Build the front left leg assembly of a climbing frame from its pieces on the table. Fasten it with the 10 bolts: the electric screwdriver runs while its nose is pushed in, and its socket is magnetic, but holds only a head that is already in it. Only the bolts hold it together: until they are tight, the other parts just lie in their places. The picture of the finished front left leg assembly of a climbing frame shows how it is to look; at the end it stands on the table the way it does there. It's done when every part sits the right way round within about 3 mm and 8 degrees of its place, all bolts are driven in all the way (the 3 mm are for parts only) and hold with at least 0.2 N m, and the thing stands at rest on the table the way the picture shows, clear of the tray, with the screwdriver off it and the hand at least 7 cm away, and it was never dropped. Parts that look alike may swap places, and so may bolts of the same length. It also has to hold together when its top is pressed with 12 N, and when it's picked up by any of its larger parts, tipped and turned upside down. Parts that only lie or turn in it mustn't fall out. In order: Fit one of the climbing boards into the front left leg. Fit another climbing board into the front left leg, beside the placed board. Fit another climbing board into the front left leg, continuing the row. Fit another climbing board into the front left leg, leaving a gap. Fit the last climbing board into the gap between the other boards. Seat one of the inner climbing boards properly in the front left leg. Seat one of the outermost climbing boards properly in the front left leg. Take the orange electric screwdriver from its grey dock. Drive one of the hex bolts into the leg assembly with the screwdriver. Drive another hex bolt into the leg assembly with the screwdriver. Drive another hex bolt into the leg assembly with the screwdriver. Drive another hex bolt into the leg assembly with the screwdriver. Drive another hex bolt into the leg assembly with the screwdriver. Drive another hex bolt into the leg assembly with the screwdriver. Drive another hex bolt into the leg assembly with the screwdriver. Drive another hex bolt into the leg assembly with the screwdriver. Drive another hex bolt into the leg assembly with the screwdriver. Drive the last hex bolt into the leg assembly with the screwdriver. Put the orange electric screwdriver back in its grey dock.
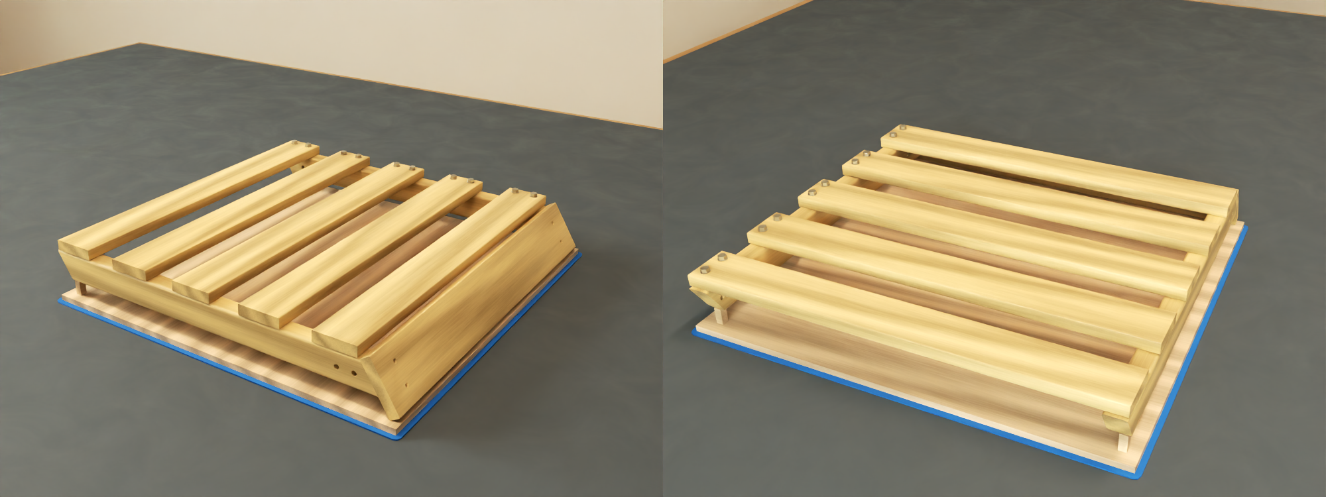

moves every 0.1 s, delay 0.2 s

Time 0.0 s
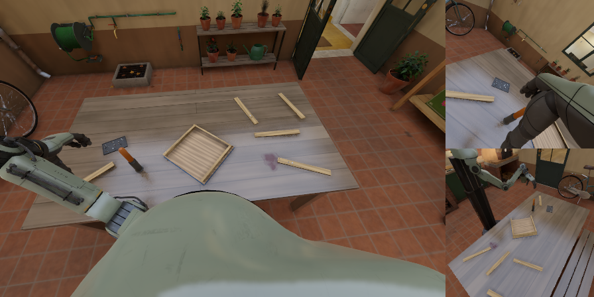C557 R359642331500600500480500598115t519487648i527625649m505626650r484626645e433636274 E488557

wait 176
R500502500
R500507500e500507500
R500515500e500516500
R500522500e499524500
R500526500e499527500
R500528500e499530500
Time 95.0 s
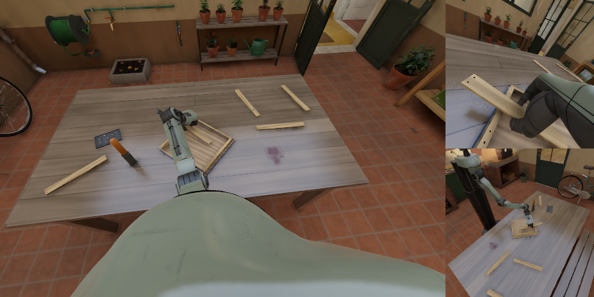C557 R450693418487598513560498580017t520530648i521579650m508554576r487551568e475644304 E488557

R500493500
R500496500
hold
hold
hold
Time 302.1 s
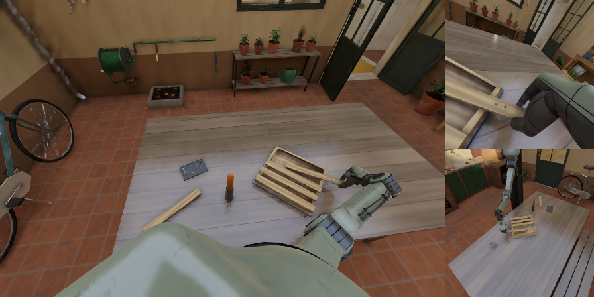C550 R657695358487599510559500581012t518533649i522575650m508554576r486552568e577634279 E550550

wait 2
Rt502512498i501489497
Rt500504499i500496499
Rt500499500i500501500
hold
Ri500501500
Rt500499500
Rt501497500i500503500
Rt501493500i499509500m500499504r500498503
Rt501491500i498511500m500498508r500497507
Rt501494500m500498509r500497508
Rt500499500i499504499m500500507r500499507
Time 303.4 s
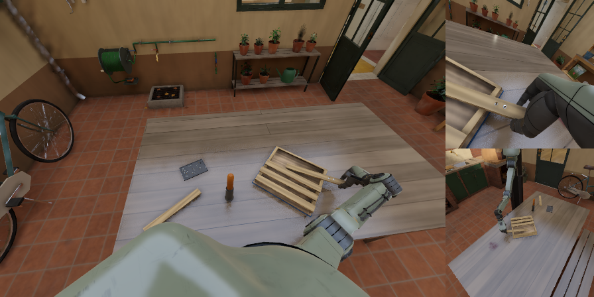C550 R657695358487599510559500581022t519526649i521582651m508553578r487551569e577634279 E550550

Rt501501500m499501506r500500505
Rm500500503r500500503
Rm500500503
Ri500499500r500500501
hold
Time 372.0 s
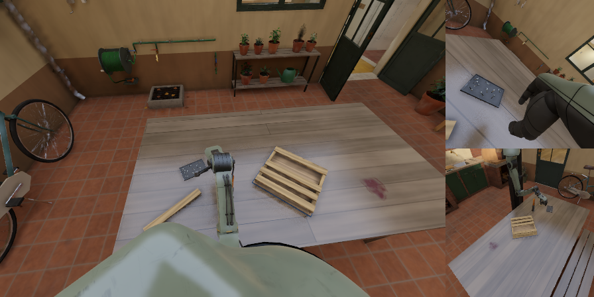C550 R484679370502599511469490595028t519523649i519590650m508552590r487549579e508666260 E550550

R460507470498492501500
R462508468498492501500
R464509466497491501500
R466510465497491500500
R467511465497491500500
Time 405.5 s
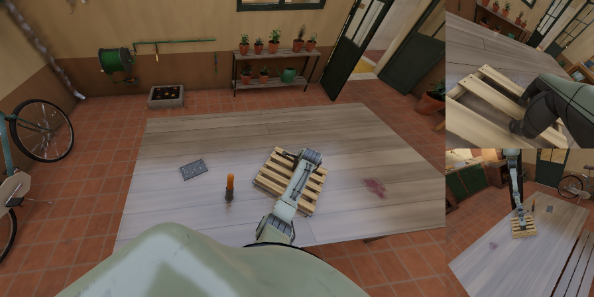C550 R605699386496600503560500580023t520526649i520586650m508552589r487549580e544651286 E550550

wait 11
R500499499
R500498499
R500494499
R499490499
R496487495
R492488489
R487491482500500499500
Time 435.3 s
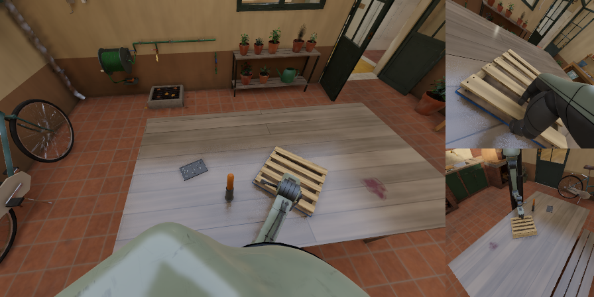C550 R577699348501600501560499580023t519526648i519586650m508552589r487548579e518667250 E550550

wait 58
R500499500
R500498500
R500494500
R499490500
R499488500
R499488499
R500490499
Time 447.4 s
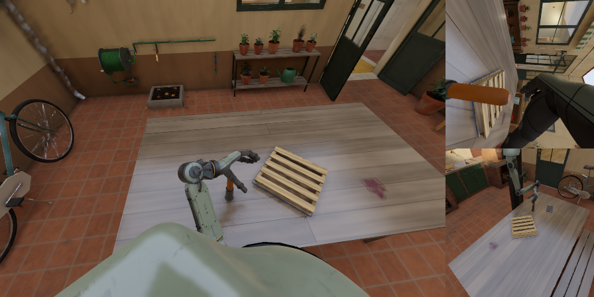C550 R524652344585549480529489595115t519487647i527625649m505626650r484626646e501666258 E550550

R455523499490495480500
R462531500492496483500
R472536500494497487500
R480538500495498491500
R488532500497498495500
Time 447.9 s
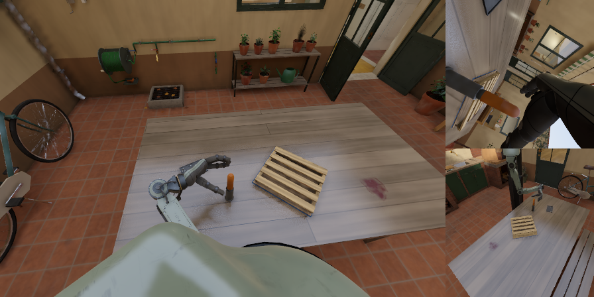C550 R501660344598511484517495598115t519487647i527625649m505626650r484626646e496665258 E550550

R493521499498499498500
R497511499
hold
hold
R500500500500500500500
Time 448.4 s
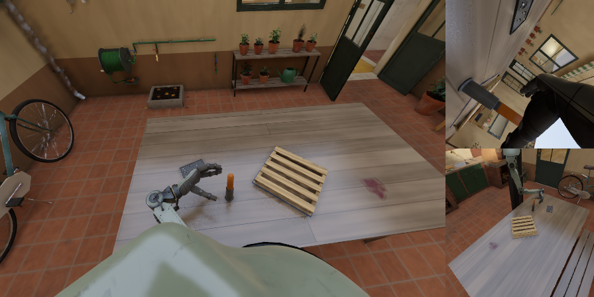C550 R495673344599500486514498599115t519487647i527625649m505626650r484626646e493665259 E550550

hold
hold
R500499500
hold
hold
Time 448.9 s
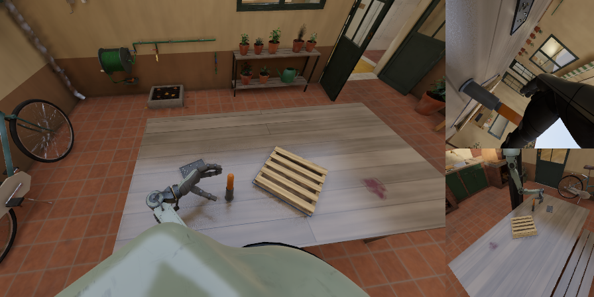C550 R495674344599500486514498599115t519487647i527625649m505626650r484626646e493665259 E550550

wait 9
R503500500
R506501499
R512501498
R519500497
R527500496
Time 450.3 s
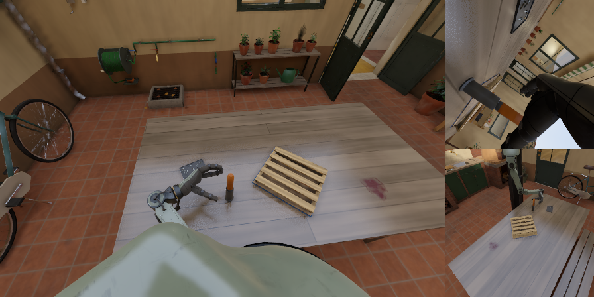C550 R497674343599500486514498599115t519487647i527625649m505626650r484626646e495665258 E550550

R531500496
R532501496
R533501496
R531501496
R529500497
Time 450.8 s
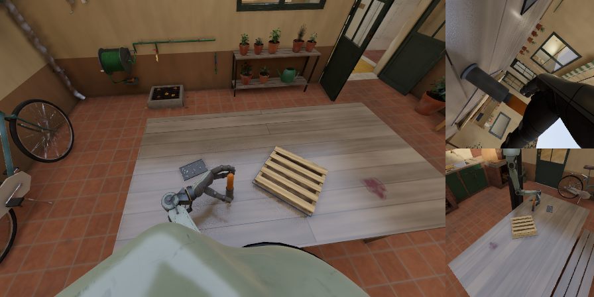C550 R514674342599500486514499599115t519487647i527625649m505626650r484626646e504667250 E550550

R525500498
R520500498
R514500498
R510500498
R506500499
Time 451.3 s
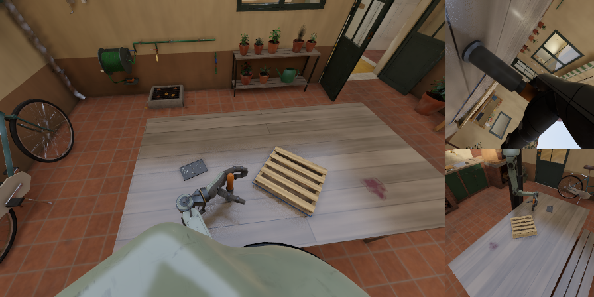C550 R527674340599500486514499599115t519487647i527625649m505626650r484626646e509668243 E550550

R503501499
hold
R501501500
hold
hold
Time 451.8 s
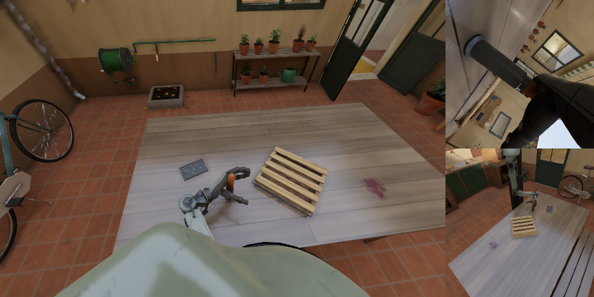C550 R528674340599500486514499599115t519487647i527625649m505626650r484626646e510668242 E550550

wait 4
Rt502504501i500489503m500497500
Rt509525505i501453498m501478497r500486501
Rt516554499i500425469m501434473r501445491
Rt519574483i500438433m502427441r502423458
Rt513561476i499474434m503451438r503438431
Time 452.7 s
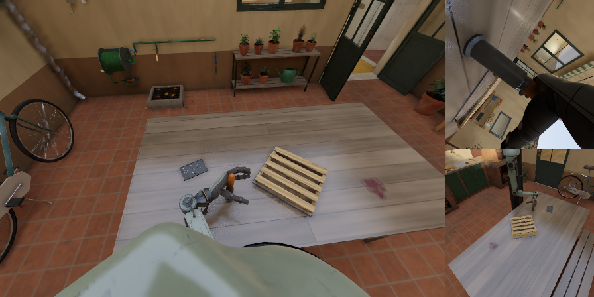C550 R528674340599500486514499599081t525501651i528592652m505611648r484617647e510668242 E550550

Rt507533481i500500462m501486456r502475437
Rt503514489i500504487
Rt501508492i500502494m500502494
Rt500508493i500502494m500502495r500503494
Rt501505496i500502493m500502494r500503494
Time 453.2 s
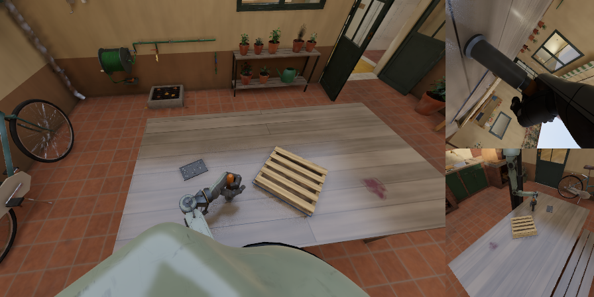C550 R528674340599500486514499599000t542568630i527548582m507547582r487544576e510668242 E550550

Rt501502499i500503493m500502494r500503493
Rt501504497i500503493m500503494
R500499500i500504493r500504493
R500497500
R500494500t499504497i501505493r499504493
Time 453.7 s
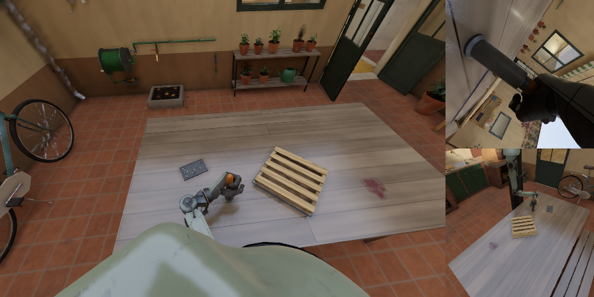C550 R528674340599500486514499599000t544573626i527547580m507546579r487543574e510668242 E550550

R500491500i501506493r499505493
R500486499
R500481499i501507492m500504495
R500477500
R500472501m500505495
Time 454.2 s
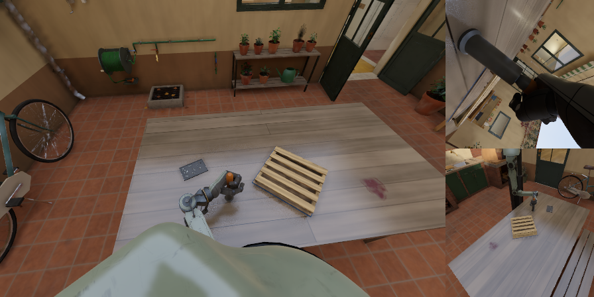C550 R528670340599499486514499599000t544575624i527547579m507546579r487543572e510668242 E550550

R500467500
R501465500r500506494
R501467500m500506495
R500470500
R500476500r499506493
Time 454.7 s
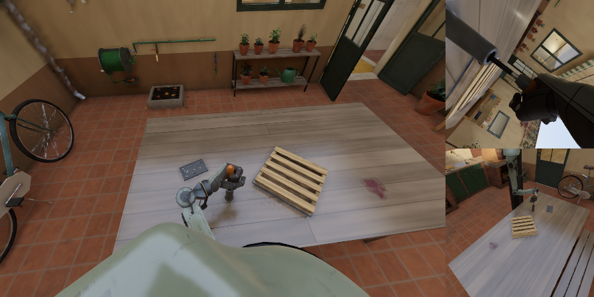C550 R529655340599500486514499599000t544575624i527548579m507546579r487543572e509668244 E550550

R499484500m499507494r499507493
R499491500
R500496500
Rr499507493
Rm500508494r499508492
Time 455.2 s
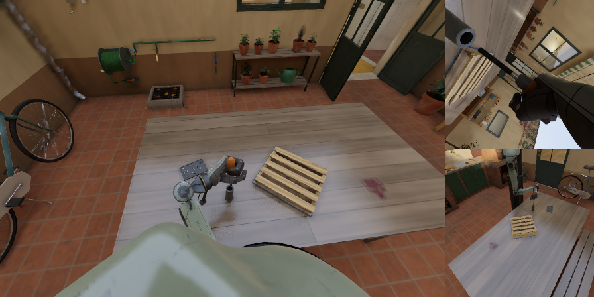C550 R529644340599500486514499599000t544575624i527548579m507547579r487544572e508668246 E550550

hold
hold
hold
Rm500509493
Ri500507492
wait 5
Ri501507492
Rr500508492
hold
hold
Ri501507492
hold
hold
hold
Rm501508493
hold
hold
hold
Ri501507492
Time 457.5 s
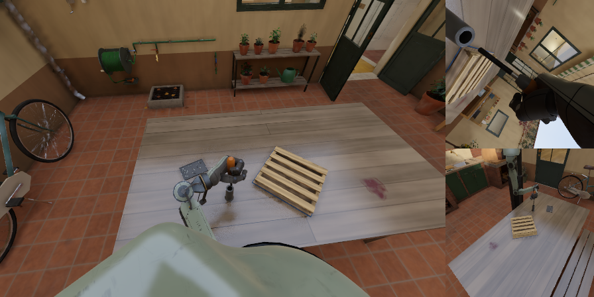C550 R529644340599499486514499599000t544575624i527548579m507547578r487544572e508668246 E550550

hold
Rm499509493
Rr499508493
hold
hold
hold
hold
hold
Rr499508492
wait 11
Rm500508493
hold
hold
R499500502500499502500
R497501506499499503500
R493504514498498504500
R488509522497496505500
R484513530495494507500
R482514537494493508500
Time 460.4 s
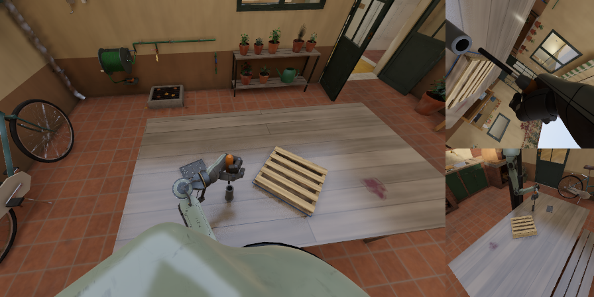C550 R526646346599504489511503599000t544575624i527548579m507547578r487544572e505667251 E550550

R479514540494493509500
R477514540493493510500m501509493
R476515538493492510500
R475516535493492510500
R475517534493492511500
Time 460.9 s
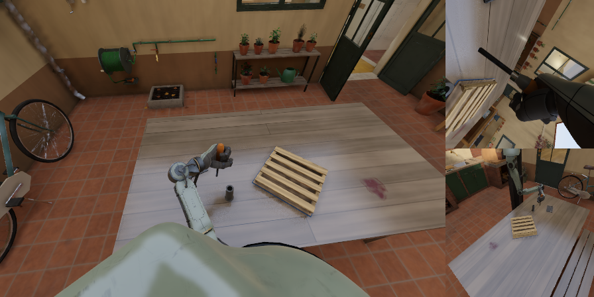C550 R515654366599516499499515599000t544575624i527548579m507547578r487544572e499665263 E550550

R474518534493491511500
R472519533493491511500m500509493
R471519532492491512500
R471520530492491512500m499509493
R469522529492490512500
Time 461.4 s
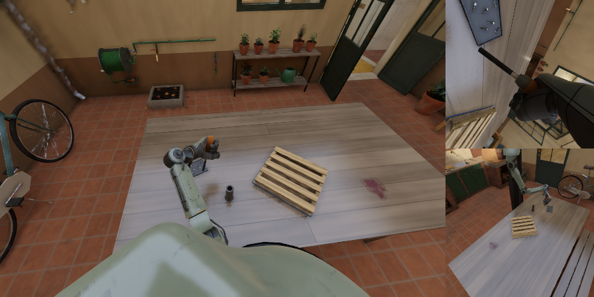C550 R499667387593535510480529594000t544575624i527548579m508547578r487544572e491658280 E550550

R468524527491490513500
R468524525491490513500
R468525523491490514500
R467526520491489514500
R467526518490489514500
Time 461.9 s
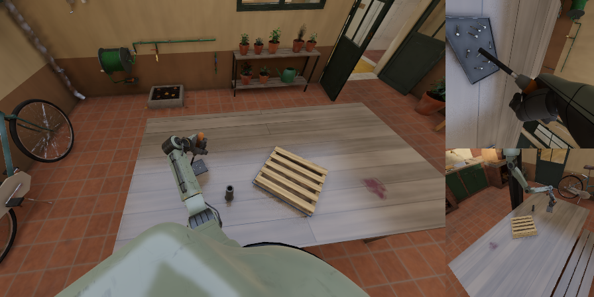C550 R482680400583553516460537584000t544575624i527548579m507547578r487544572e487651290 E550550

R466527516490489515500
R468525513490489515500i501506491
R473523510491490514500
R480517507494492511500
R487511504496495508500
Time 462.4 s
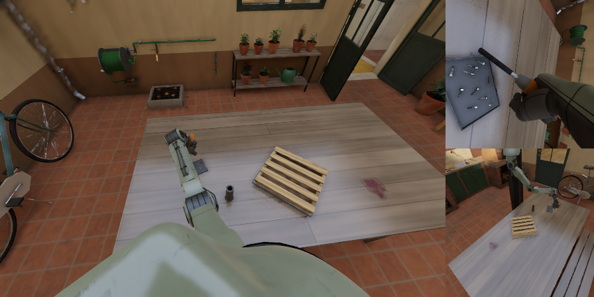C550 R462697410564575518435540565000t544575624i527548579m507547578r487544572e483640304 E550550

R492506501498497505500r499508493
R497502500499499503500
hold
hold
hold
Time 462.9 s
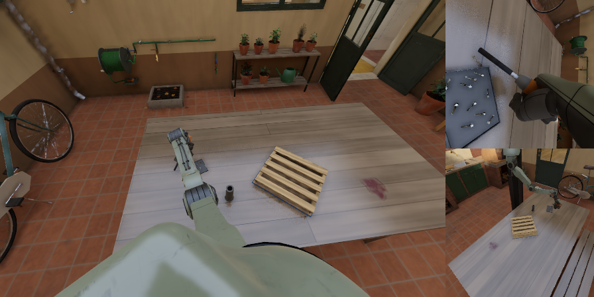C550 R458701411558580517430538560000t544575624i527548579m507547578r487544572e483637306 E550550

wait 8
Rm501508493
hold
hold
hold
hold
Rm500509493
hold
hold
hold
Ri500507492m499509493
hold
hold
hold
Rr500508493
hold
hold
Ri501506491
hold
hold
hold
hold
Rm501509493
hold
hold
hold
hold
Ri501507492
hold
Rm499508493
Rr499508493
hold
hold
hold
hold
Ri501506491
hold
hold
R501499499
R505499499501502501500
R511499498503505503500
